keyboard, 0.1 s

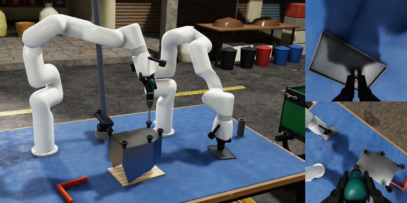R 15 500 1597, 36 92 -15, -42 1 -91, 34. L 396 852 1742, 0 100 0, -69 0 72, 7. Camera 882, 2 34 94, 100 -5 0

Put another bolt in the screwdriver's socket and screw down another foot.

R> f2 x34 L> a3 r1
